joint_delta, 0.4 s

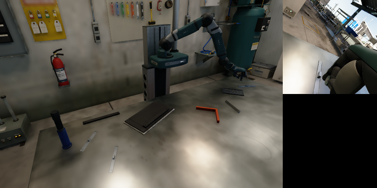R joints -54 54 103 -32 0, 426 529 62, 18 25 -95, 56 77 31, 0, tips 21 44 80, 17 47 124, 6 44 74. Torso joints 645. Base. Camera 1192 -713 600, -82 34 -47, 41 91 -5

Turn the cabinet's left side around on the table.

R500524418591501500t500500500i500501501m500500499
